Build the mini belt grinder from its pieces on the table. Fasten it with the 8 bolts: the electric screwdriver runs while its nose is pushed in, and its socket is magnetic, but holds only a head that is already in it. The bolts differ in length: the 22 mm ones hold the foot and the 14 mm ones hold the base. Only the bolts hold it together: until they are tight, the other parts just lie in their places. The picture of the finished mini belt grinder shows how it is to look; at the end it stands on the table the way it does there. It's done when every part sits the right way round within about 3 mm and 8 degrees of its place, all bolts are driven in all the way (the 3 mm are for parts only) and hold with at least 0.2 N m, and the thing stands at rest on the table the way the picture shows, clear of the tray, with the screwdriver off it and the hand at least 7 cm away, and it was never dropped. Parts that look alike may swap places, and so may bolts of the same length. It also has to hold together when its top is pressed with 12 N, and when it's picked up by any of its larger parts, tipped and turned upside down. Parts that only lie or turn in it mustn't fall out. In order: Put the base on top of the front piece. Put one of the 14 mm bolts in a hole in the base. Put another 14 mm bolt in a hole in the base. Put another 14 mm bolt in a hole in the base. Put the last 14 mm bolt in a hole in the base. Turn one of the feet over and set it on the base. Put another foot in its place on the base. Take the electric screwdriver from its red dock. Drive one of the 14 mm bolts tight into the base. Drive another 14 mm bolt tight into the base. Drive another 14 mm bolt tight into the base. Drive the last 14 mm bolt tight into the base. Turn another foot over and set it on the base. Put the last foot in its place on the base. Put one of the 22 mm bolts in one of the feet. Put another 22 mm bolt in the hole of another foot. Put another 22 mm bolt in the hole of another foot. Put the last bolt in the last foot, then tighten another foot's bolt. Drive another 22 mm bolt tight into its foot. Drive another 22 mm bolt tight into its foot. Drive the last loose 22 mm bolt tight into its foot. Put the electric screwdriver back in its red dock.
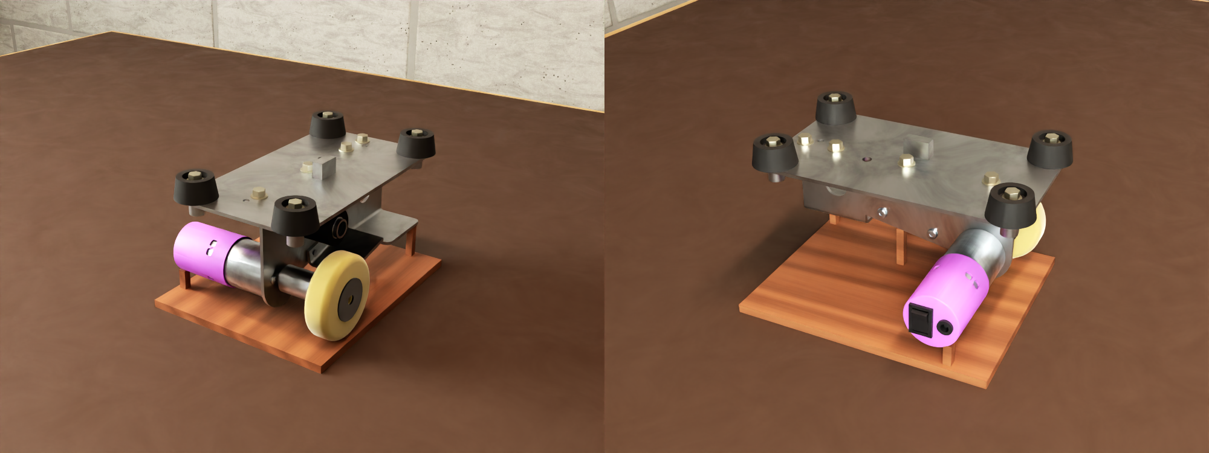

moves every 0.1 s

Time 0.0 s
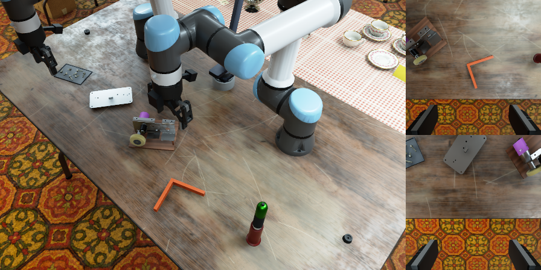C551 R374689474501600501572500431085 L481682410500600500573500431085

hold
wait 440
R500500500500500500497
R503499504 L505501498
R506498509500500500494 L511502496
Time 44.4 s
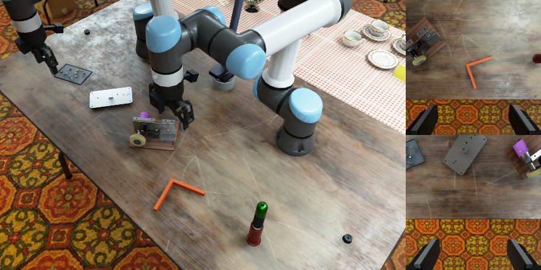C551 R375689475501600501572500431079 L482682409500600500573500431085

R511497516500501500500 L520504494
R516498523500502500494 L530507491
R521501531500505500500 L539509487
R525507537500507500491 L545510484
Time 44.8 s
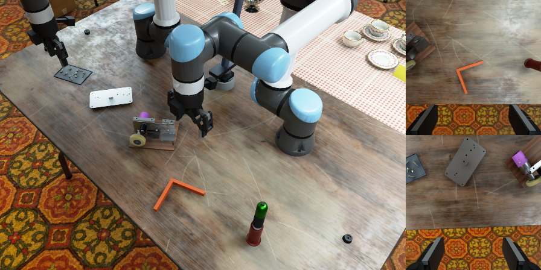C551 R383689487501600501568500427066 L496686404500600501572501431085

R527513538500509500500 L548511484
R525519535500511500495 L548511484
R524527534501512500500 L549511483
R521532530501512500494 L548510483
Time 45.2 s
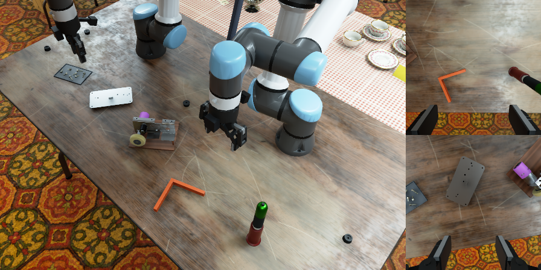C551 R394699502501600501556500417051 L518691397499600501572501431085

R518537526500511500500 L548510483
R515541523500511500494 L550511483
R512543518500511501500 L549512484
R511545515500511501491 L548511484
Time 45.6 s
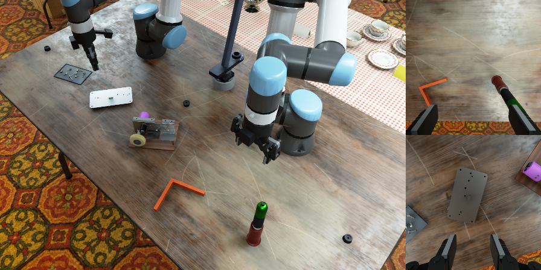C551 R401718511501600500540500408037 L539696389499600501572501431085

R510547513500512500500 L544510485
R507548510500511500494 L537508488
R505548508500510500500 L527506491
R504549507500510501494 L518503493
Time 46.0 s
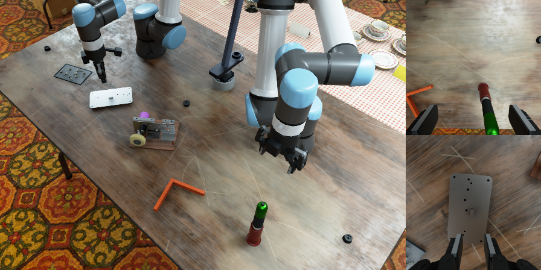C551 R404740516501600501524501403022 L554699384499600501572501431085

R503546504500508501500 L509502496
R502542503499505500500
R500533501 L501500500
R500524500499501501500
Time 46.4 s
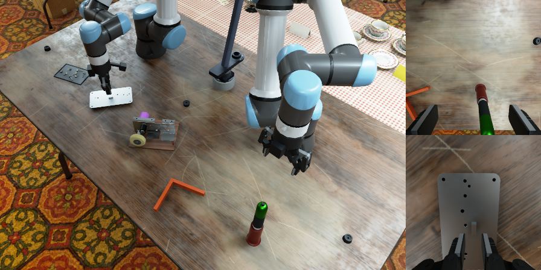C551 R404756517501600501518500402022 L555699384500600501573500431085

R500516500
R500511500
R500506499
R500502499
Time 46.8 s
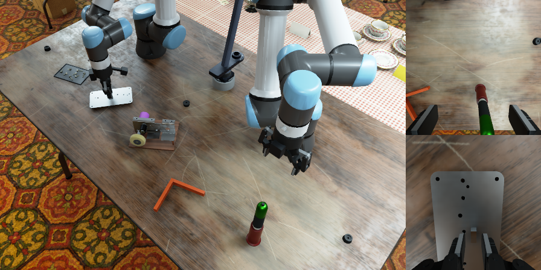C551 R404761517500600500517500402022 L555699384500600500573500431085

hold
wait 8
R500501500
R499504500
R499506500
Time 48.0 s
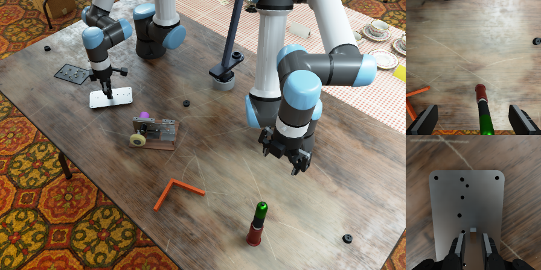C551 R404762516500600500517500402022 L555699384500600501573500431085

R500507500
R500506499
R500505500
R500504501
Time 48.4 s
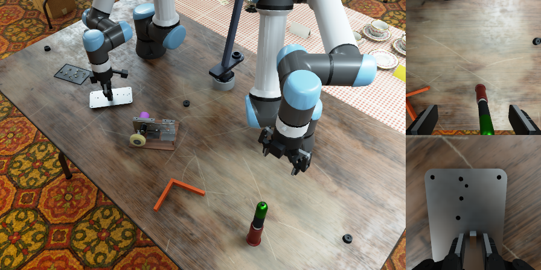C551 R404764516500600500517500402022 L555699384500600500573500431085

hold
hold
R500500500500500500478
hold
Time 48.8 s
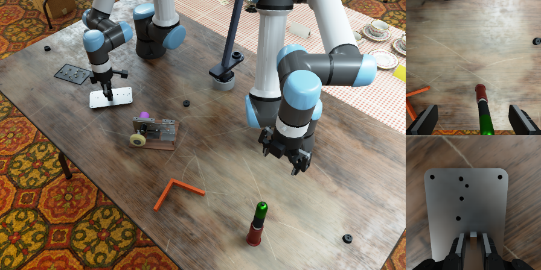C551 R404764516500600500517500402009 L555699384500600501573500431085

hold
hold
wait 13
R500495500
R501487499
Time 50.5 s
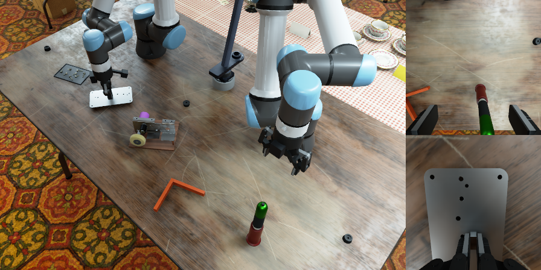C551 R404763516500600500517500402007 L555699384500600501573500431085

R502476497
R504466496
R509458489500502500500
R516456482500504500500
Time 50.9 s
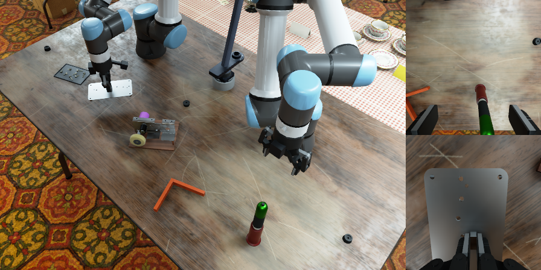C551 R407748513500600500515500401007 L555699384500600501573500431085

R523460476501505500500
R528464470500505499500
R531472467500506499500
R533477465500506499500
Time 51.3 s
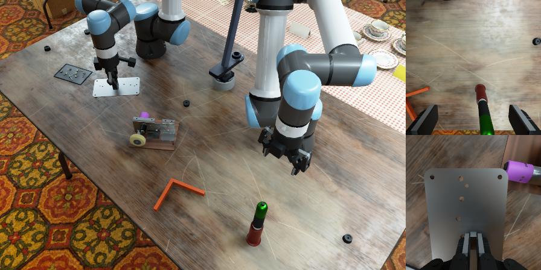C551 R420734500499600501506501400007 L555699384500600500573500431085

R535482463500506499500
R536485463499506499500
R537489462499506499500
R537493462499506499500
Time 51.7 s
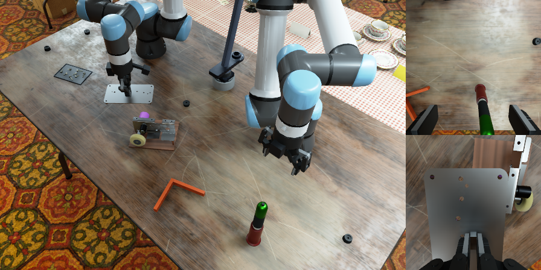C551 R435729484499600501497501400007 L555699384500600500573500431085

R538498462499506499500
R537503462499506499500
R534510465500504499500
R529517470499502499500
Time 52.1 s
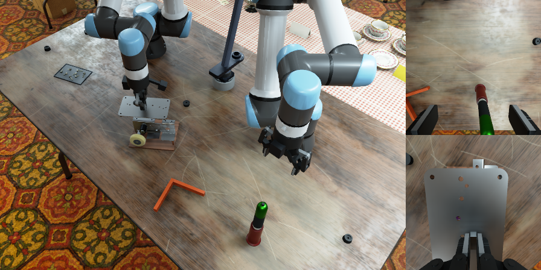C551 R450732468499600501490501401007 L555699384500600500573500431085

R518520481499501499500
R508520491
R503516497
R501512500
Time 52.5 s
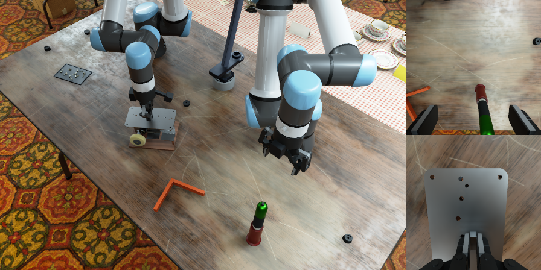C551 R454740464500600501489501401007 L555699384500600500573500431085

R500505500
hold
hold
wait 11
R499501500
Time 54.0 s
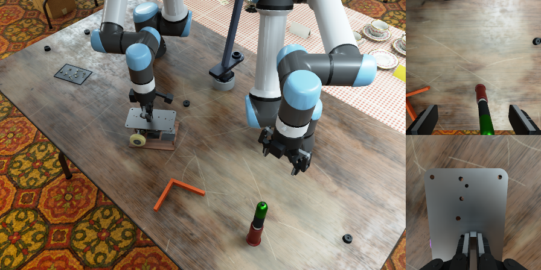C551 R454741464500600500489500401007 L555699384500600501573500431085

R499504500
R500504500
R500502500
R500501500
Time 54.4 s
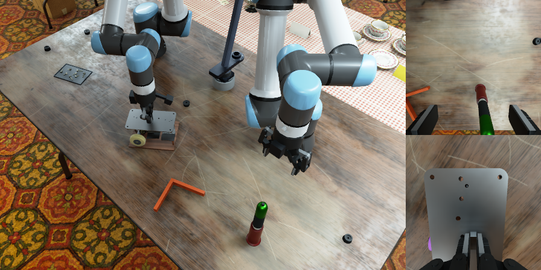C551 R453743464500600500489500401007 L555699384500600501573500431085

R500501500
R500501499
R500501500
hold
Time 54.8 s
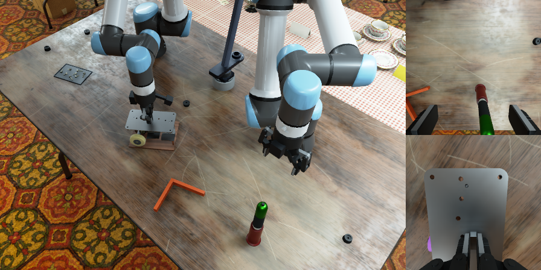C551 R453743464500600500489500401007 L555699384500600500573500431085

hold
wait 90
R500502500500500500515
hold
hold
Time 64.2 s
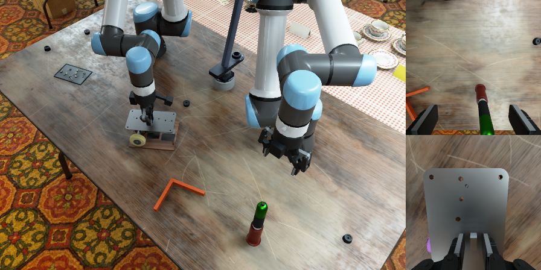C551 R453744464500600501489501401023 L555699384500600501573500431085

hold
R500499499
R499495499
R499489501
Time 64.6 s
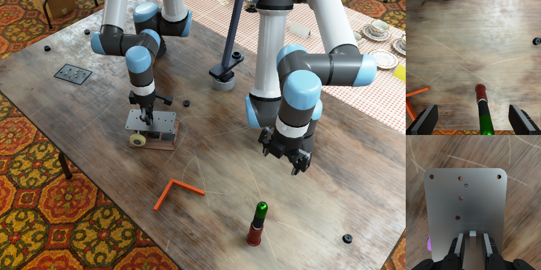C551 R453742464500600501489501401023 L555699384500600501573500431085

R496482504
R491479509
R482481517500501500500
R473485526
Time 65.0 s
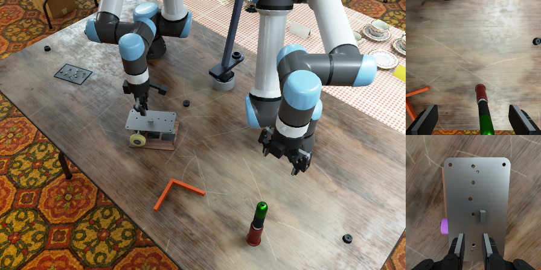C551 R447734470500600500488500401023 L555699384500600501573500431085

R467488531500501500500
R464491534500501500500
R463495535501502500500
R462497536501502500500
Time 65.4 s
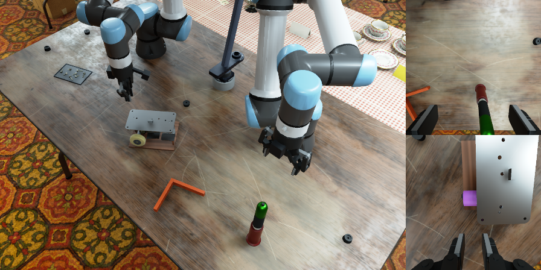C551 R432731485501600500486500401023 L555699384500600501573501431085

R462498537501502501500
R463499536501503501500
R463501536501503501500
R463502536501502501500
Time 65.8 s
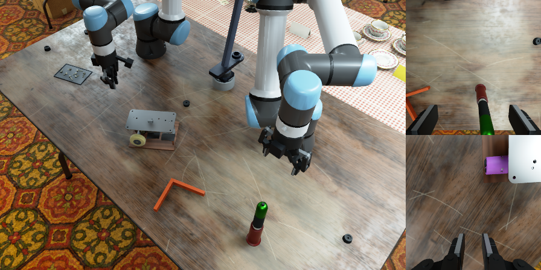C551 R416731501501600499482500402023 L555699384500600501573501431085

R463502535501502501500
R462503536501503501497
R462505536501503501500
R462506535501502501500
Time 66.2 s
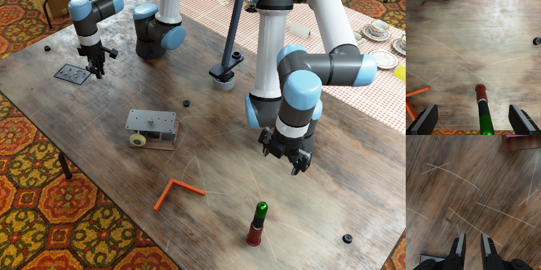C551 R399732517501600499479499402020 L555699384500600501573500431085

R462507535501502501500
R463507536501503501500
R463508536501503501500
R462510536501502501500
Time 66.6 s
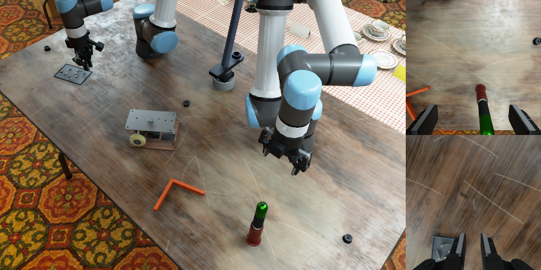C551 R383736533501600499475499403020 L555699384500600501573500431085

R462512535501502501500
R463513534501503501500
R464515534
R464517535501502501500
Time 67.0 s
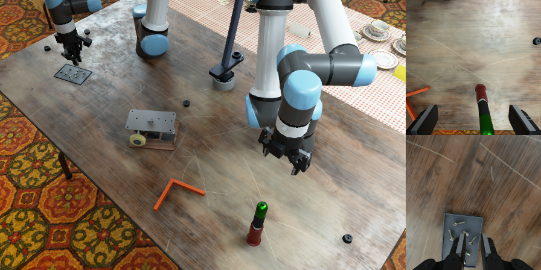C551 R368742548501600499472499404020 L555699384500600500573500431085

R465521534501502501500
R467524533501502501500
R471528529
R476530523501501501500
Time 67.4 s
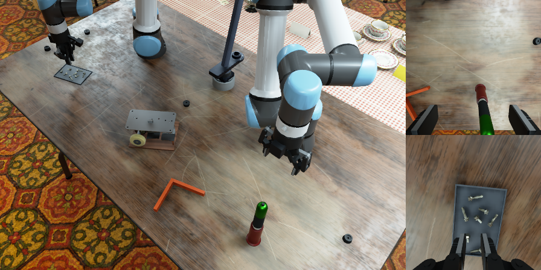C551 R354753562501600499470499405020 L555699384500600500573500431085

R484528515
R491524507
R496518502
R498512501
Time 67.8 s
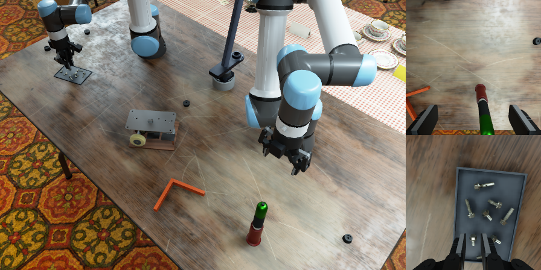C551 R351762565501600500469500405020 L555699384500600501573500431085

R499507500
hold
hold
hold
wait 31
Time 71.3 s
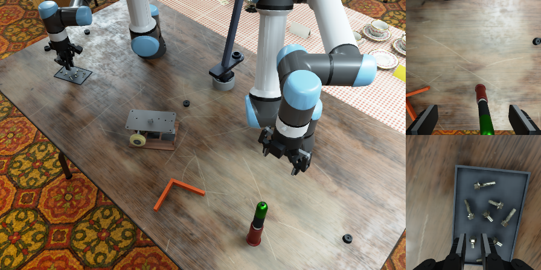C551 R351763565500600500469500405020 L555699384500600501573500431085

R500502501
R500506501
R500507500
R501507500
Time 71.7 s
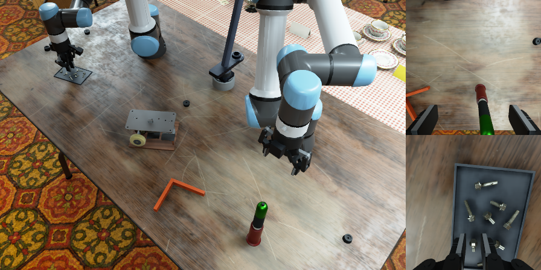C551 R351766565500600500469500405020 L555699384500600501573500431085

R500505500
R500504500
R500502500
hold
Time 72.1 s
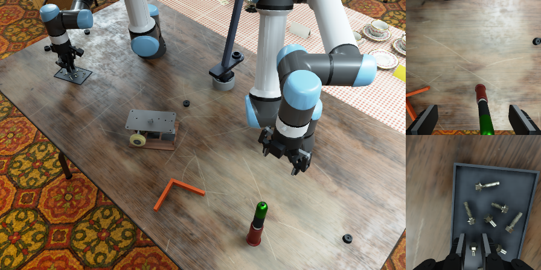C551 R351767565500600500469500405020 L555699384500600501573500431085

R499500500500500500480
hold
hold
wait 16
R501494500
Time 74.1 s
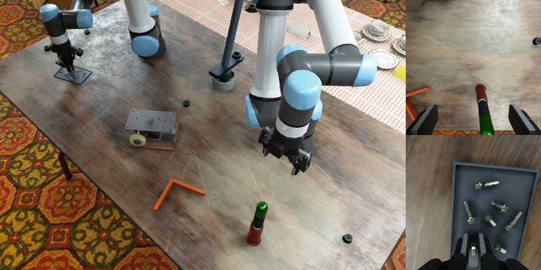C551 R351767565501600500469500405011 L555699384500600501573500431085

R501486499
R503475496
R508468491500500498500
R517463483499500496500
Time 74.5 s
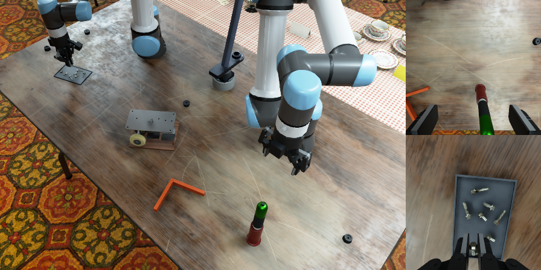C551 R354755562501600500469500405011 L555699384500600501573500431085

R524463475498500492500
R529467469498499488500
R533471465497499485500
R535476463495499482500
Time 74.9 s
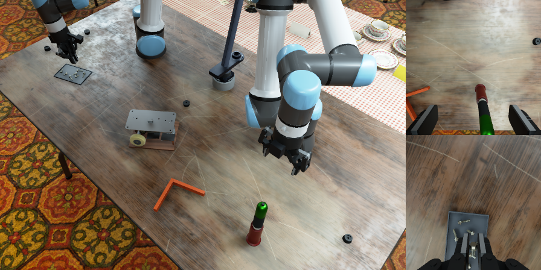C551 R367741548518598496470502405011 L555699384500600501573500431085

R535478462495500480500
R536481461495500480500
R536484461494499480500
R536486461494499480500
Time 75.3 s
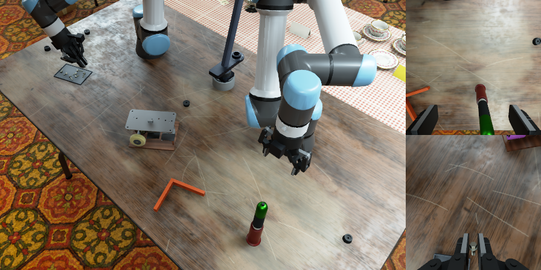C551 R382733531544589490472503404011 L555699384500600500573500431085

R537488460494500479500
R537490460495500479500
R536491459494500479500
R537493458494500479500
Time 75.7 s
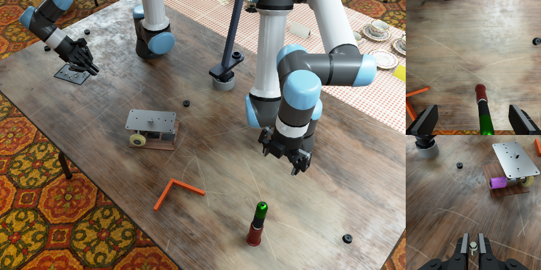C551 R398728513568572484474504404011 L555699384500600500573500431085

R537495460494500480500
R537497460494500480500
R537499459494500480500
R536501460494501480500
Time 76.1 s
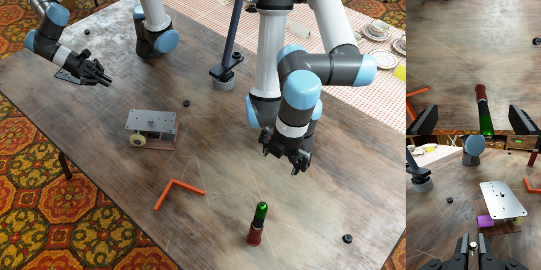C551 R414727496585549480476503403011 L555699384500600500573500431085

R538503459494501480500
R537505460495501483500
R536508461496501486500
R535512463497501490500
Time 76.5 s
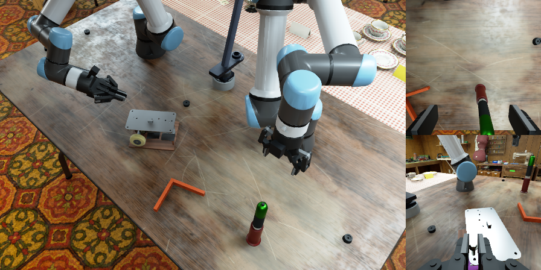C551 R431729478594527478476503403011 L555699384500600500573500431085

R531516468498501494500
R521519478499501497500
R512520488
R505517495
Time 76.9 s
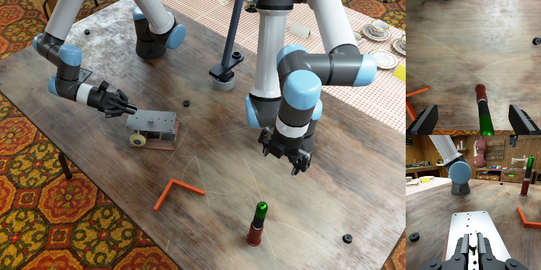C551 R439737470595523478476503403011 L555699384500600500573500431085

R502512498
R500507500
hold
hold
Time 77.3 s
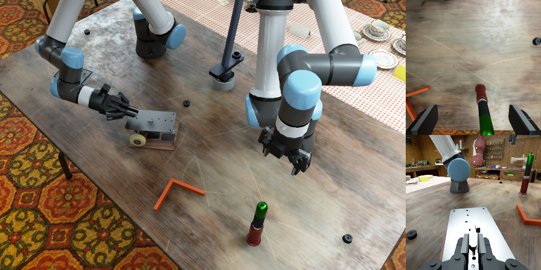C551 R439740470595523477476503403011 L555699384500600501573500431085

hold
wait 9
R500502500
R500504500
R500504500
